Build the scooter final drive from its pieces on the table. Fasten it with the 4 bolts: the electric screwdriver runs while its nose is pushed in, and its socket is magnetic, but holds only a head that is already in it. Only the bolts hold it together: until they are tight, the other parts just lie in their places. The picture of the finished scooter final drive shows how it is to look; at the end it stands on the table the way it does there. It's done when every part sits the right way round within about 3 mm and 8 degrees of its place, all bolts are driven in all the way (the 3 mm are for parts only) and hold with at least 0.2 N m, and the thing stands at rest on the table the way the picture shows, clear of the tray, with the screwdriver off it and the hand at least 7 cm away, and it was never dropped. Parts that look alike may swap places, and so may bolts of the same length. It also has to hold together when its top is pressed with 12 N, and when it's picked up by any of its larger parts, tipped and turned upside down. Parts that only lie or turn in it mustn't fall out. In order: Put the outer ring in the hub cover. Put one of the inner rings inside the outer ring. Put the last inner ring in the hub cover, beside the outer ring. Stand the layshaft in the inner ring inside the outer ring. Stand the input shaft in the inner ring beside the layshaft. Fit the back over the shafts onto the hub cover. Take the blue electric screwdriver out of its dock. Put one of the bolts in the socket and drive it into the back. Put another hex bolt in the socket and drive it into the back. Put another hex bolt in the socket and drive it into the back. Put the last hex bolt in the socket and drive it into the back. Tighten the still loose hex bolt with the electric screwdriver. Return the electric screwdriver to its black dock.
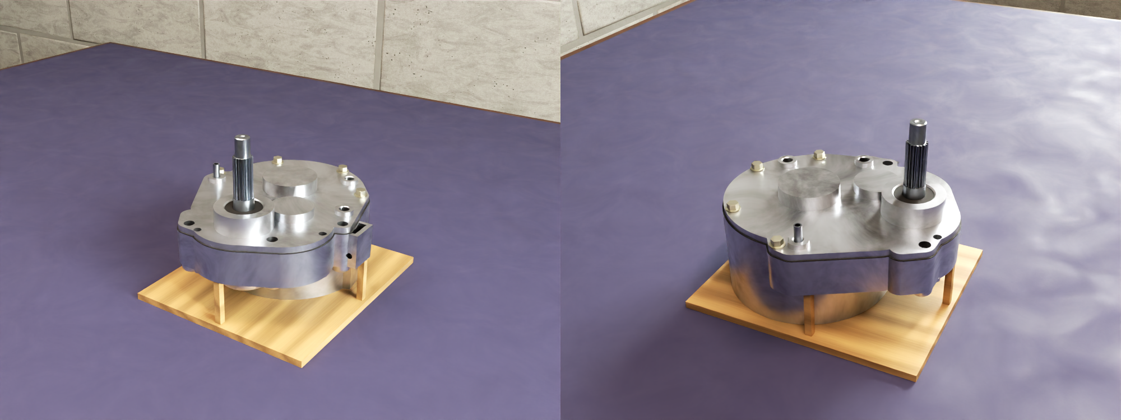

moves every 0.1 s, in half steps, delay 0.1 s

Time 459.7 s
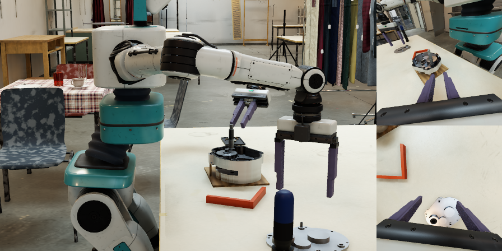C512 R569609560501600500589499455110e496527542 L540600707461550423411500545027e500551792

R501506470500464500500
R499506470500464500500
R499508472500464500504
R500510474500464500497
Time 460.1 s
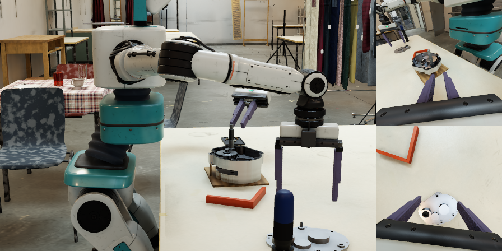C512 R569611552501600501599499485115e495529541 L540600707461550423411500545027e500551792

R500510474498464500500
R501510472498464500500
R501510470500466500507
R501508470500466500500
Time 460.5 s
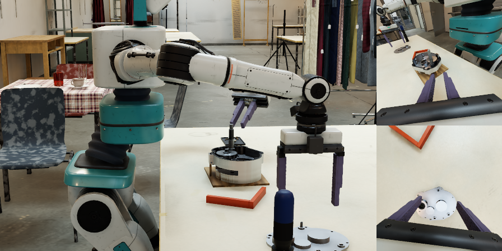C512 R569613547501600500600499509112e495530541 L540600707461550423411500545027e500551792

R501506472500464500500
R499508472500464500500e502498502
R499510472500464500500 Le502498500
R500508474500466500500
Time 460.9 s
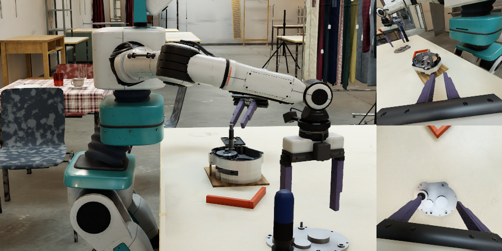C512 R569615540501600501592499539112e495530541 L540600707461550423411500545027e500552792

R500508478500468500500
R498508480500472500500
R500506484498480500500
R499504490498488500500
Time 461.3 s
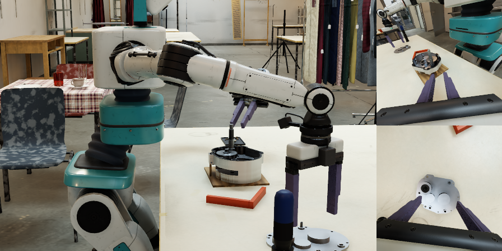C512 R569616536501600501583499556112e495531541 L540600707461550423411500545027e500551792

R501502494500492500500
hold
hold
hold
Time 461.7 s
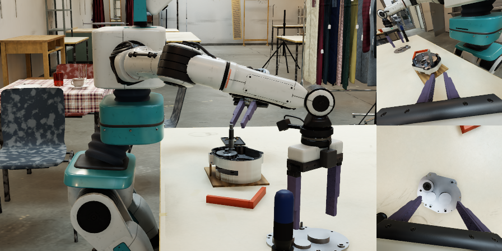C512 R569617535501600501580499560112e495531541 L540600707461550423411500545027e500551792

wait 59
R500500500500500500503
R500502500
R500508500500500500497
R500518498
R500526498500500500493
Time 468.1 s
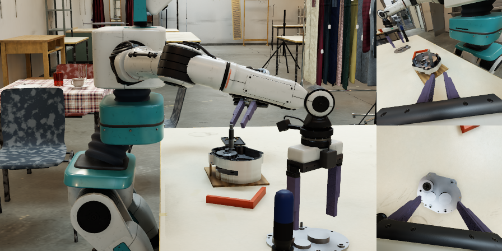C512 R569617535501600501580499560115e495531541 L540600707461550423411500545027e500551792

R500530498
R500534496
R498532496500498500500
R498526498
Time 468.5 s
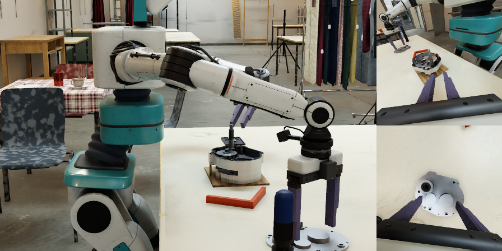C512 R569624534501600501580499560108e497533542 L540600707461550423411500545027e500551792

R500518500
R500514500
R500510498
hold
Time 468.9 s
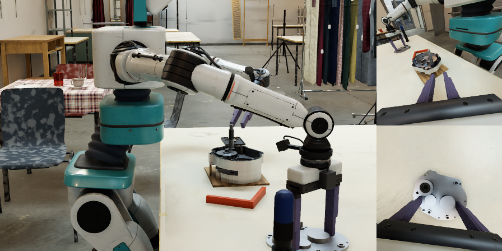C512 R568628534501600501580499560108e498535542 L540600707461550423411500545027e500551792

R502502500
R502502500500500500493
hold
hold
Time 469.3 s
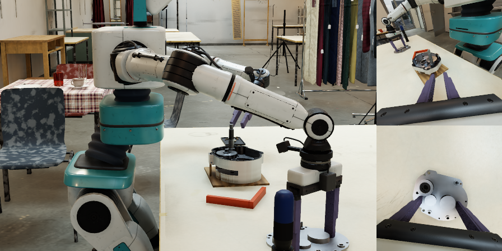C512 R568629534500600501580499560109e498535542 L540600707461550423411500545027e500551792

hold
R500502500500500500496
hold
hold
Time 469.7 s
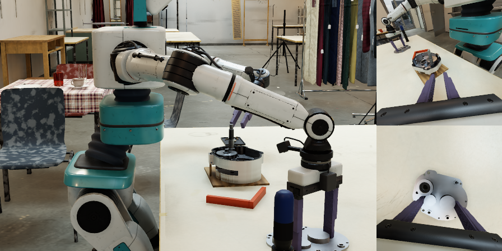C512 R569629534500600501580499560098e499535543 L540600707461550423411500545027e500551792

R498502500500500500496
hold
R498502500
R498502500500500500490
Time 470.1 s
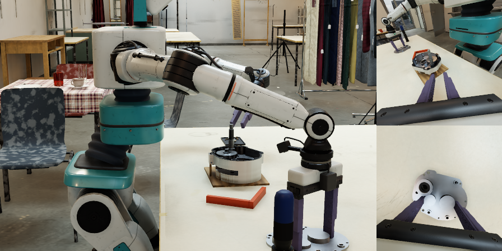C512 R569629534500600501580499560096e498535543 L540600707461550423411500545027e500551792

R498502500500500500490
R498502500500500500490
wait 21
R498498500
R498494500
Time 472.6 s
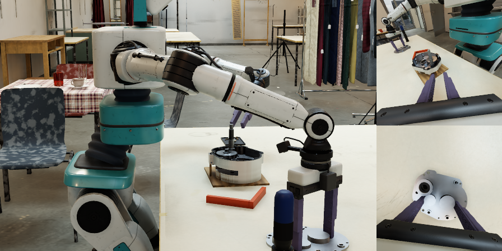C512 R569629534501600501580499560096e498535542 L540600707461550423411500545027e500551792

R498482502
R500466504500504500500
R501450510500508498500
R496434520502512500500
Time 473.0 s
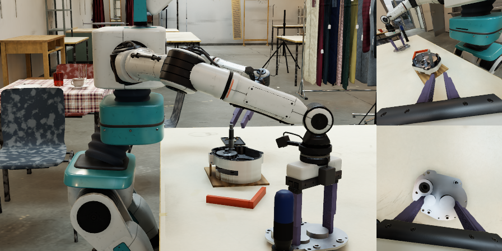C512 R568623535501600500582499558096e496533541 L540600707461550423411500545027e500551792

R493426529502518500500
R492426539500522500500
R487428553500526500500
R482430567502528500500
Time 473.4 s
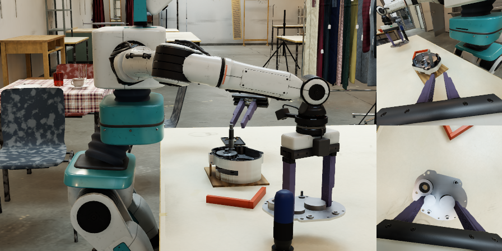C512 R566608543501600500590499543096e491530539 L540600707461550423411500545027e500551792

R479434574502528500500
R477440578502528500500
R478448582502528500500
R480458588502528500500
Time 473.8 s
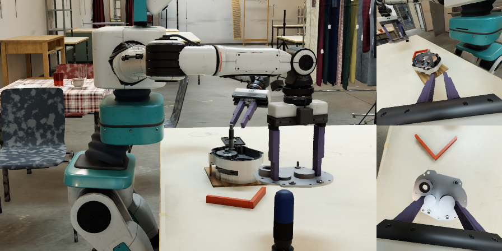C512 R561595560502600500597498522096e488528538 L540600707461550423411500545027e500551792

R479466590502528502500e513478509
R477470590502528502500
R476474588502530500500
R473478590502528500500
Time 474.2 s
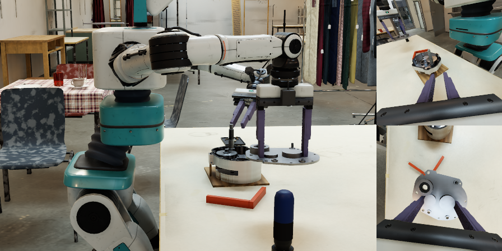C512 R557590577501600500600499503096e490524540 L540600707461550423411500545027e500551792

R475480590502528500500
R475482592502528500500e532470521
R475484592502528500500
R473486590502528500500
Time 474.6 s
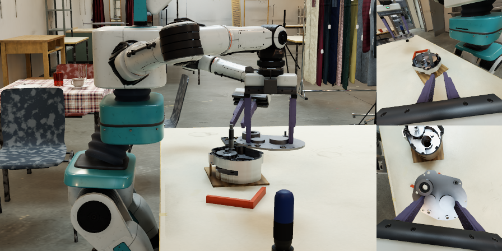C512 R551586599501600500598499479096e498518545 L540600707461550423411500545027e500550792

R473488592502530500500e539470538
R473488594502530500500
R471490596502528500500
R471494600502528500500e549462559
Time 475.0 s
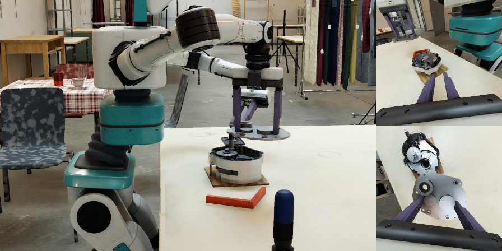C512 R546584617501600500591499460096e505513552 L540600707461550423411500545027e500551792

R473496600500528500500
R475494598502528500500
R477498596502528500500e539472574
R477504592502528500500
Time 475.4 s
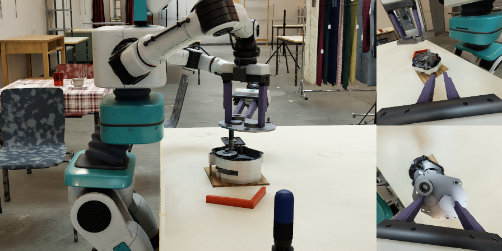C512 R539584641500600499579499439096e518503571 L540600707461550423411500545027e500551792

R478502580502526498500
R482498567502522498500
R487496549502514500500
R491496531502508500500
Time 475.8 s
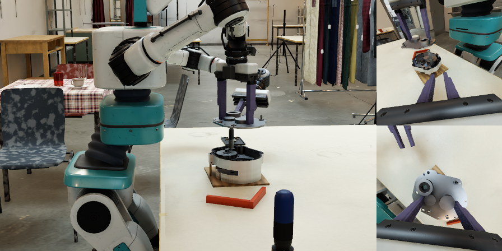C512 R535585655501600499569499427096e523500582 L540600707461550423411500545027e500551792

R494496518502506500500e500490516
hold
hold
hold
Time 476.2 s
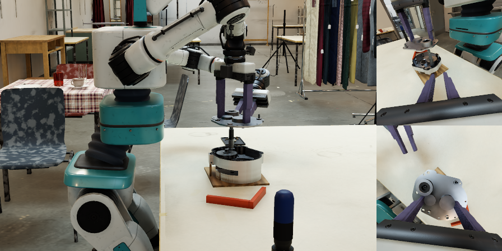C512 R534585658500600500566500425096e524499586 L540600707461550423411500545027e500551792

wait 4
R500498500500500498500
hold
hold
hold
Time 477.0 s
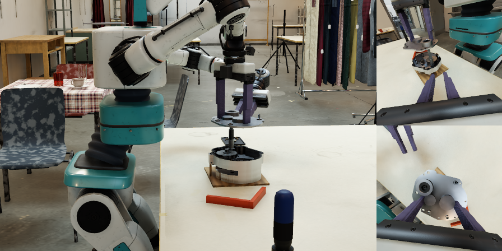C512 R534585658501600500566499425096e524499586 L540600707461550423411500545027e500551792

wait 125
R500500500
R500504500
R500506500502500500500
R500506500
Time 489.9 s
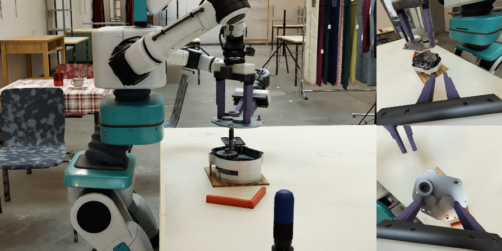C512 R534586658501600500566499425096e524499586 L540600707461550423411500545027e500551792

R500506500
R498506500
R500508502
R500508502
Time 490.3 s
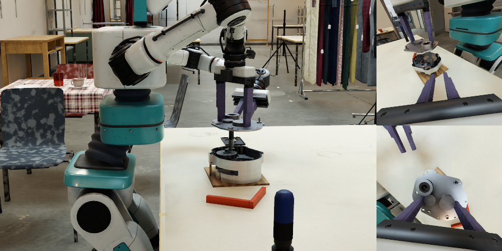C512 R534588658500600501566500425096e524500586 L540600707461550423411500545027e500551792

R500506500
R500504500
R500506502
R500508502
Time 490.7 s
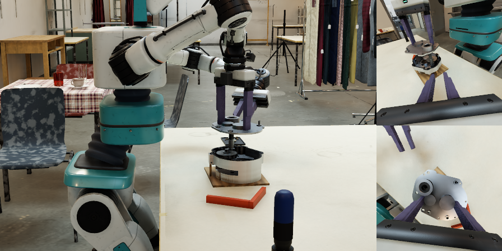C512 R534590658500600501566500425096e525501586 L540600707461550423411500545027e500551792

R500510500
R498510500
R498508500
R500506500
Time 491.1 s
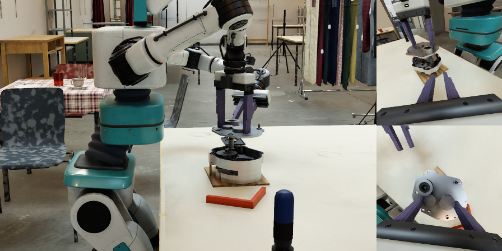C512 R534593658500600501566500425096e526502587 L540600707461550423411500545027e500551792

R500508500
R498508500
R498508500
R500508500
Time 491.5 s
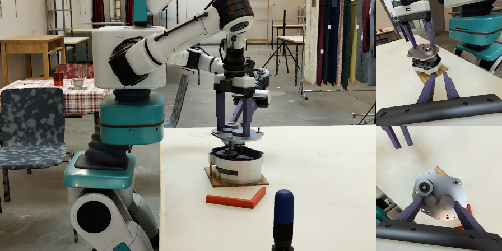C512 R534596658500600501566500425096e527503587 L540600707461550423411500545027e500551792

R500508498
R500506498
R498506500
R500506500
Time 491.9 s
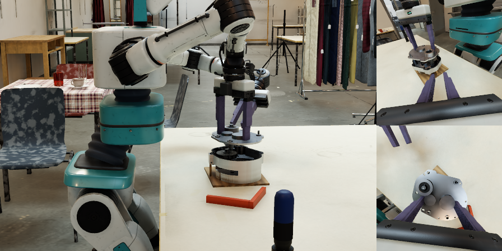C512 R534598658500600501566500425096e527504588 L540600707461550423411500545027e500551792

R500506498
R500506498
R500506500
R500508500
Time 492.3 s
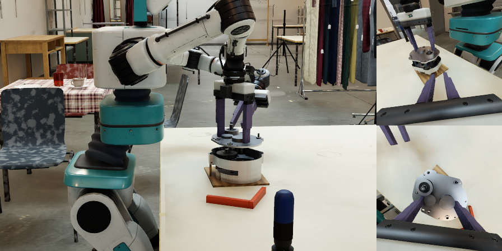C512 R534600658500600501566500425096e528506588 L540600707461550423411500545027e500551792

R502508500
R500508500
R500508500
R500508500
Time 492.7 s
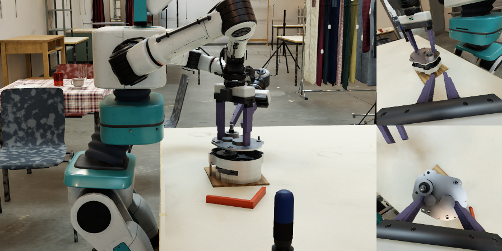C512 R534603658500600501566500425096e529507588 L540600707461550423411500545027e500551792

R500508500
R502508502
R500506502
R500506500
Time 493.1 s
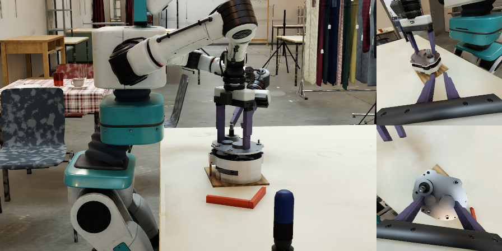C512 R534605658500600501566500425096e529508589 L540600707461550423411500545027e500551792

R500504500
hold
R500498500
hold
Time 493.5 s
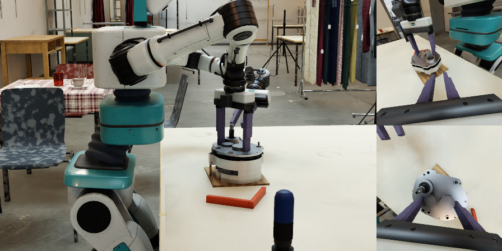C512 R534607658500600501566500425096e530509589 L540600707461550423411500545027e500551792

hold
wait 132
R500496502
R500498502
R498500502
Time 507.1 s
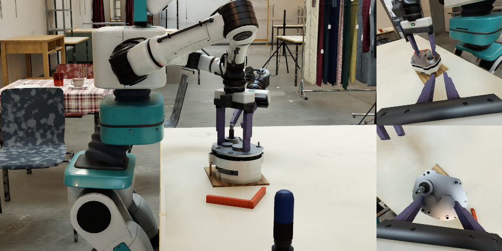C512 R534607658500600501566500425096e530509590 L540600707461550423411500545027e500551792

R498502500e500496504
R500504500
R500506500
R500504500
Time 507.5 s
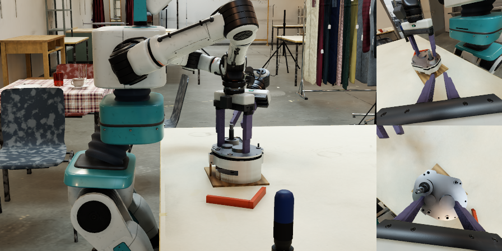C512 R534608658500600501566500425096e530509590 L540600707461550423411500545027e500551792

R500504498
hold
hold
R500504500
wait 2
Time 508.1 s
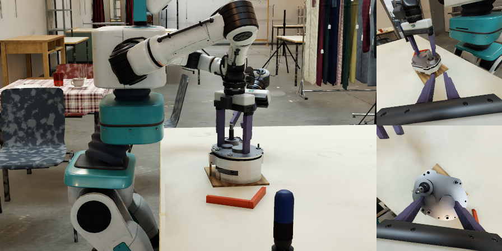C512 R534608658500600501566501425096e530509589 L540600707461550423411500545027e500551792

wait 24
R500502498
R500500498
R500496498
R502494498
hold
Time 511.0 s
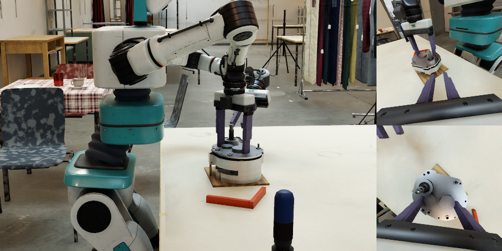C512 R534608658500600501566500425096e530509590 L540600707461550423411500545027e500551792

R500496500
R498500500
R498504500
hold
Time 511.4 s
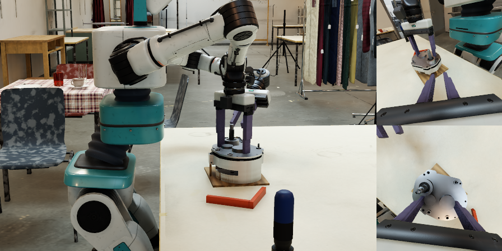C512 R534608658501600501566500425096e530509589 L540600707461550423411500545027e500551792

R500506498
hold
hold
hold
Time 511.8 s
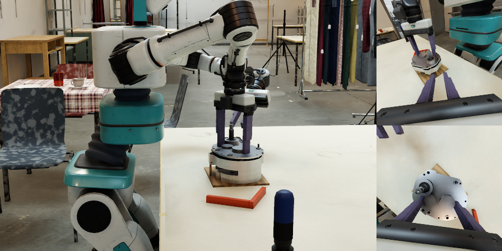C512 R534608658500600502566501425096e530509589 L540600707461550423411500545027e500551792

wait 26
R498502498
R498498500
R498494500
R498492500
R498492502
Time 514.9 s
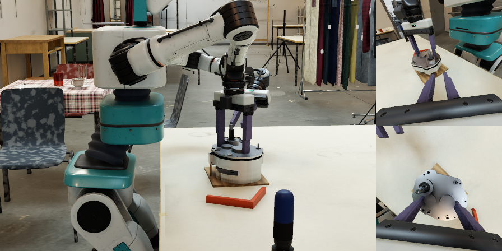C512 R533608658501600501566500425096e530509589 L540600707461550423411500545027e500551792

hold
R500500502
R500504500
R498504500
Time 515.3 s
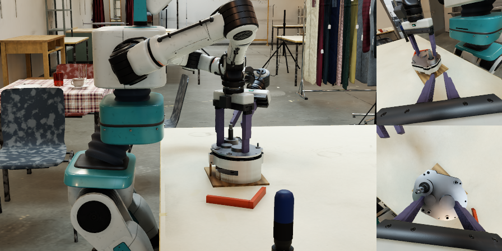C512 R533608658501600501566500425096e530509590 L540600707461550423411500545027e500551792

R498502500
hold
hold
hold
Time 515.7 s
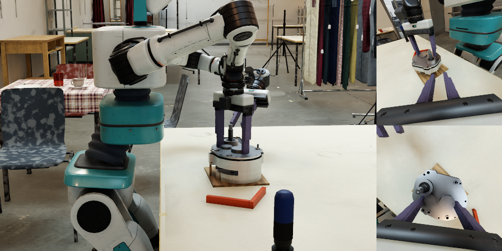C512 R533609658501600501566500425096e530509590 L540600707461550423411500545027e500551792

hold
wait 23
R500500500
hold
R502502500
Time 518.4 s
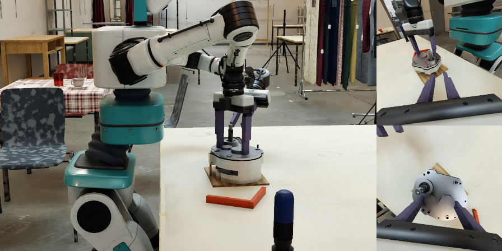C512 R533609658501600501566500425096e530509590 L540600707461550423411500545027e500551792

R502504500
hold
hold
R500500502
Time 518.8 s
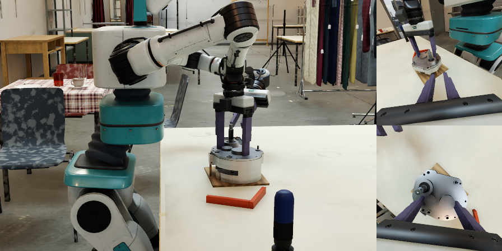C512 R533610658501600501566500425096e531510590 L540600707461550423411500545027e500551792

hold
hold
R500500500
hold
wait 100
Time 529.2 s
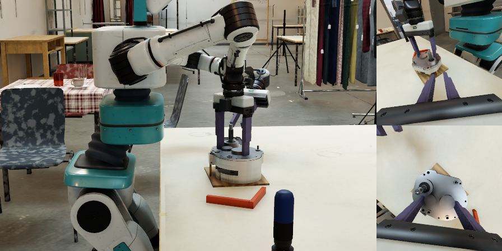C512 R533610658501600500566500425096e531510590 L540600707461550423411500545027e500551792

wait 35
R500498502500500500506
hold
R500502502500500500514
hold
R500502500500500500487
hold
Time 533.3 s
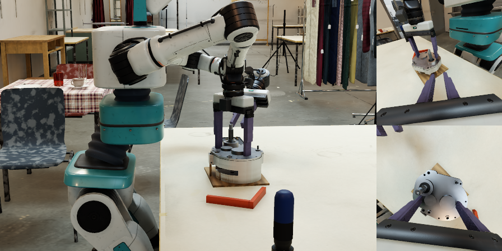C512 R533610658501600500566500425110e531510591 L540600707461550423411500545027e500551792

hold
R500500500
R500500500500500500504
hold
hold
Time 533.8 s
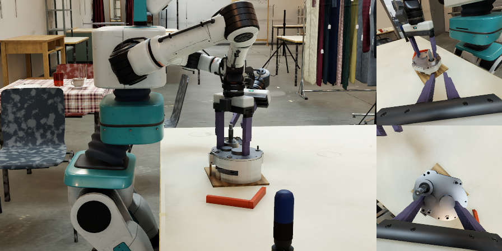C512 R533610658501600500566500425098e531510591 L540600707461550423411500545027e500551792

hold
R500500500500500500505
hold
hold
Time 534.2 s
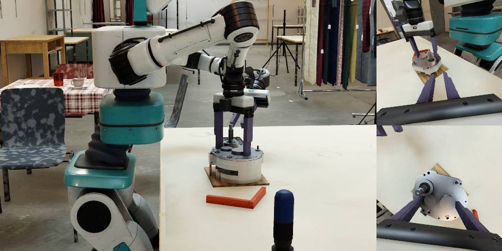C512 R533610658501600500566500425107e531510591 L540600707461550423411500545027e500551792

R500498498
R500494498
R500482498
R500470500
R500464502
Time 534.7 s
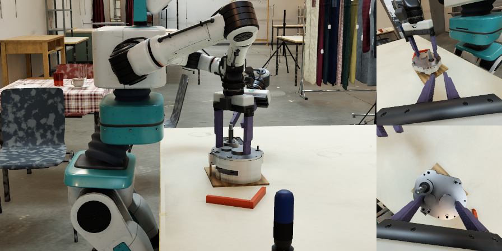C512 R533608658501600500566500425107e530509590 L540600707461550423411500545027e500551792

R500462500
R500468500e489480493
R498476498
R498486498500500502500
